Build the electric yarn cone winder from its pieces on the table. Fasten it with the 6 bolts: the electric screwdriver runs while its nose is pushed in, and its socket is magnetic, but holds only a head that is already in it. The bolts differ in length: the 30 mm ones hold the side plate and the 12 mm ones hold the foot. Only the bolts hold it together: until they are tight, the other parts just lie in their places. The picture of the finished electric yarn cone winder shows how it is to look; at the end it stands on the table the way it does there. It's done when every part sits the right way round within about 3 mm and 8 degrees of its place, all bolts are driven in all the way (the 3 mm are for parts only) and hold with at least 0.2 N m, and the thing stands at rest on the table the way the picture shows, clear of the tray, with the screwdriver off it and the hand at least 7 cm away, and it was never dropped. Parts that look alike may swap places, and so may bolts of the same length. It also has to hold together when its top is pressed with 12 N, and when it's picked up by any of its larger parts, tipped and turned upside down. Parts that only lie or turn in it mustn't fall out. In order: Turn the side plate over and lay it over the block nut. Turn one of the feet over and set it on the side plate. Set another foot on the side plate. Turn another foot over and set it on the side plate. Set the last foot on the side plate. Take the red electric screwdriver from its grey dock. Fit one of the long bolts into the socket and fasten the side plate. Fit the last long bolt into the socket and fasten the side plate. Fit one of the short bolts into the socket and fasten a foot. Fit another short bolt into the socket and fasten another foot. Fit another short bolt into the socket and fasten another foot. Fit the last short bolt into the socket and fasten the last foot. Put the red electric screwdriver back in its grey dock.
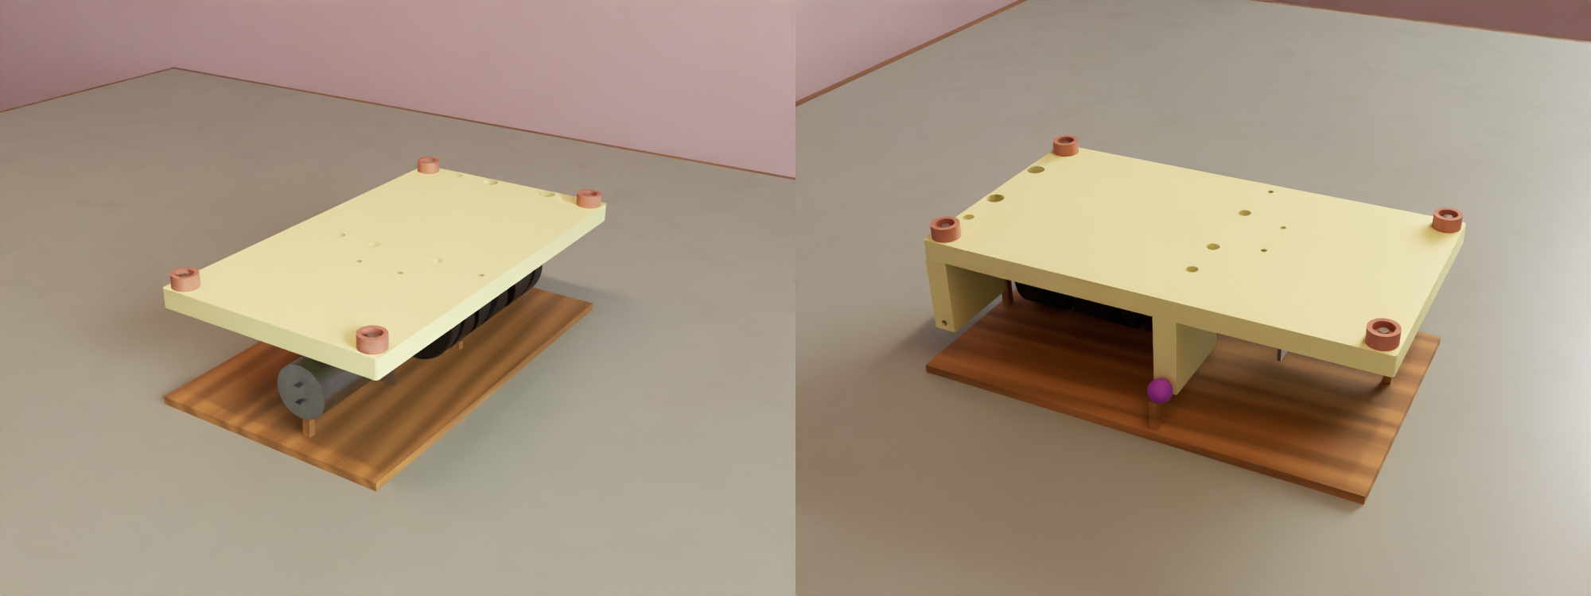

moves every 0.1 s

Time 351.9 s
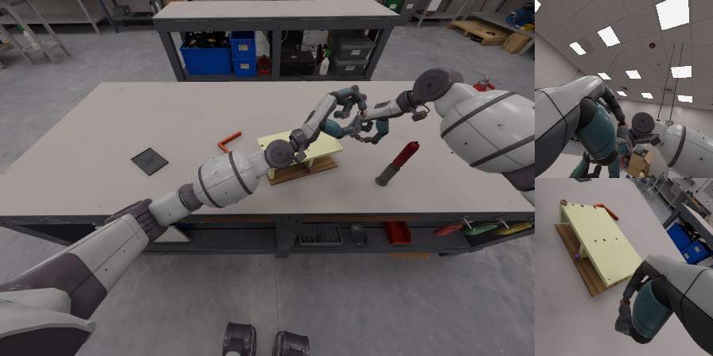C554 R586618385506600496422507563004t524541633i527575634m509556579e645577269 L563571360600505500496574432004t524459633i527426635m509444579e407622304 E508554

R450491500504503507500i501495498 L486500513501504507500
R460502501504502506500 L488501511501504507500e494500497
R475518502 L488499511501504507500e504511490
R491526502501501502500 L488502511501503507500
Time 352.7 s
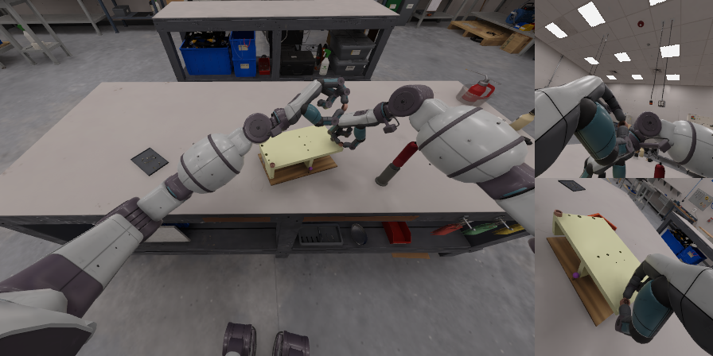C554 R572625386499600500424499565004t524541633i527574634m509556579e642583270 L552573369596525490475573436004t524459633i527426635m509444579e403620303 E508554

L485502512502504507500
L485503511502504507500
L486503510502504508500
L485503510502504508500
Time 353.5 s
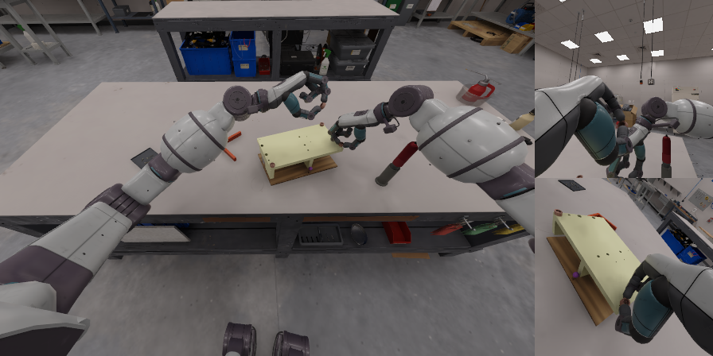C554 R572625386499600500424499565004t524541633i527574634m509556579e642583270 L539577377586547482451569446003t524459633i527426635m509444579e397612309 E508554

L481507512504506511500i500504498
L480507512504506512500
L481509512504506512500
L482511511505506512500
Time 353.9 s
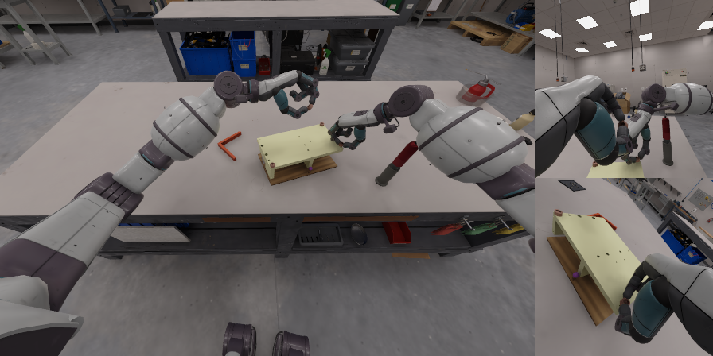C554 R572625386499600500424499565004t524541633i527574634m509556579e642583270 L531582382576561478437563454003t524459633i527426635m509444579e394605313 E508554

L481511511505506512500e492479511
L480512510506506513500
L480513509506506513500
L481515508506506513500
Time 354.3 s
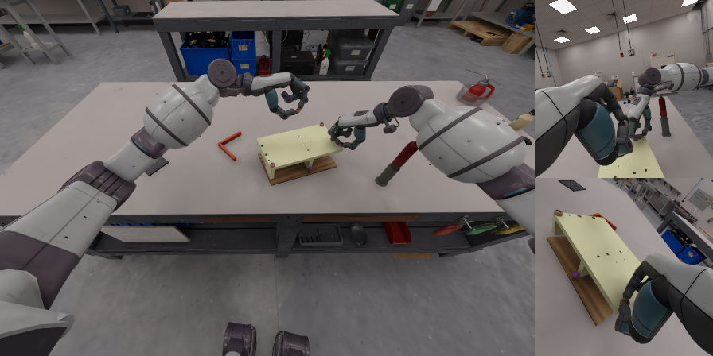C554 R572625386499600500424499565004t524541633i527574634m509556579e642583270 L523588386563574478424554465003t524459633i527426635m509444579e391598317 E508554

L481516507506507513500
L480517506507507513500
L479517506508507514500
L478517507508507514500
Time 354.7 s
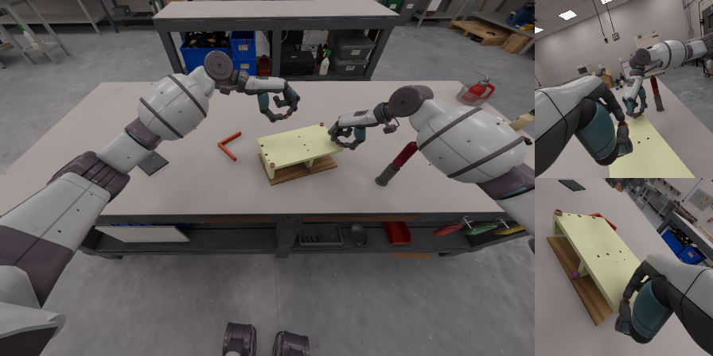C554 R572625386499600500424499565004t524541633i527574634m509556579e642583270 L514595389546587481412542478003t524459633i527426635m509444579e389592320 E508554

L477518507507507514500
L477519508507507514500e495482508
L478519508508507515500
L478519509508508515500
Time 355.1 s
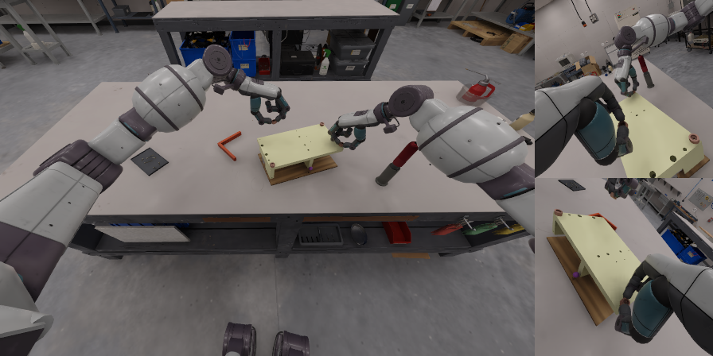C554 R572625386499600500424499565004t524541633i527574634m509556579e642583270 L504603392527595487404526491003t524459633i527426635m509444579e387585322 E508554

L477521510508508515500
L477524510508508516500
L478527509509508516500
L482529506507506513500
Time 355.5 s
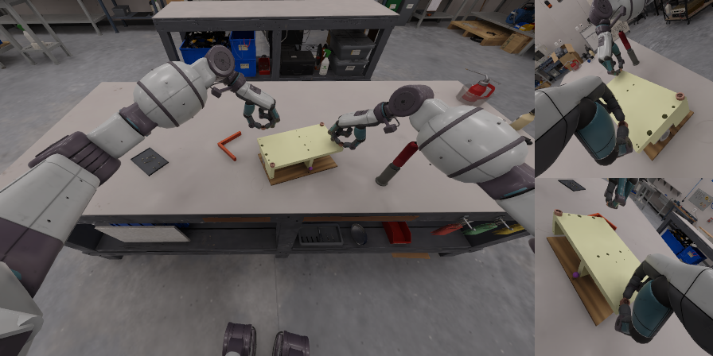C554 R572625386499600500424499565004t524541633i527574634m509556579e642583270 L494613396506600497400506504003t524459633i527426635m509444579e388581325 E508554

L489531502504504508500
L496528499502502504500
L500521498e499504497
L500511499
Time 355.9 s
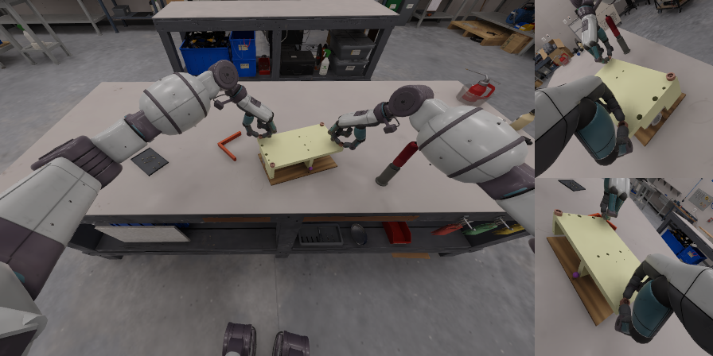C554 R572625386499600500424499565004t524541633i527574634m509556579e642583270 L492624396501600499400501506003t524459633i527426635m509444579e388583324 E508554

Ri501496498 L500503500
R500500499
hold
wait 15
Lt500495498
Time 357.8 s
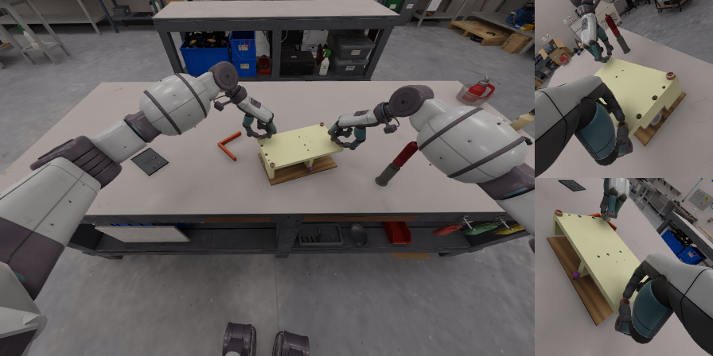C554 R572625386499600500424499565004t524541633i527574635m509556579e642583270 L492624396501600499400501506003t524459633i527426635m509444579e388583324 E508554

hold
R499501500 L500502500
R499502500 L499504500
R499504499 L498505500
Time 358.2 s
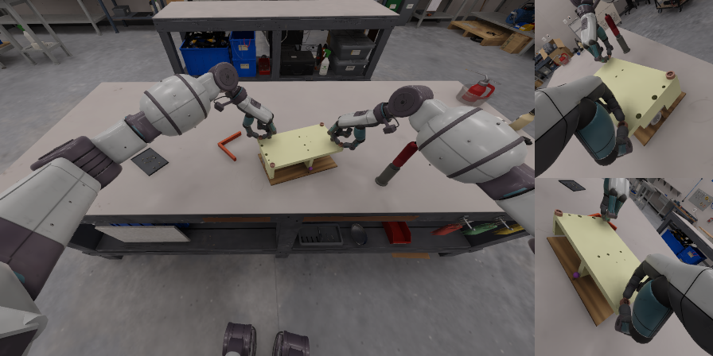C554 R571625386499600500424499565004t524541633i527574635m509556579e642584270 L491625396501600499400501506003t524459633i527426635m509444579e388583324 E508554

R499504499 L498505500
R499504499 L499504500
L500503500
R500502500
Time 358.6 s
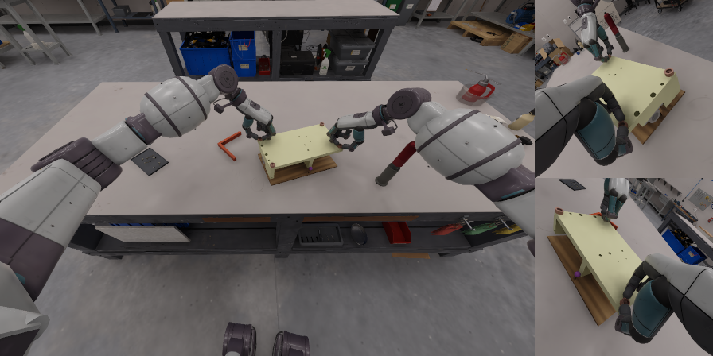C554 R571627385499600500424499565004t524541633i527574635m509556579e642584270 L491626396501600500400501506003t524459633i527426635m509444579e387584323 E508554

R500502500
hold
hold
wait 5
Ri500496499
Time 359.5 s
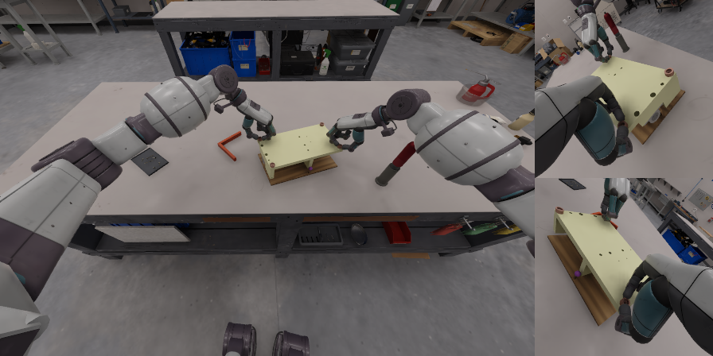C554 R571627385499600500424499565004t524541633i527574635m509556579e642584270 L491626396501600500400501506003t524459633i527426635m509444579e387584323 E508554

R500501500 Lt500498499i500502499
Lt500499500i500501500
Lt500501500i500499500
R500501500
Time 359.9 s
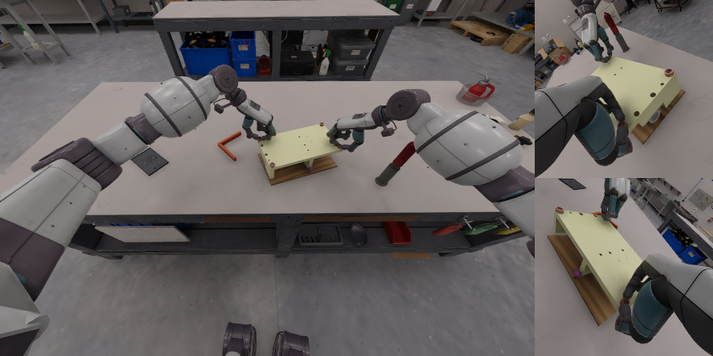C554 R571627385499600500424499565004t524541633i527575635m509556579e642584270 L491626396501600500400501506004t524459633i527425635m509444579e387584323 E508554

L500501501t500502500i500498500
Lt500502500
Lt500506501i499495500
Ri501496498 Lt500507501i499493500m500501506
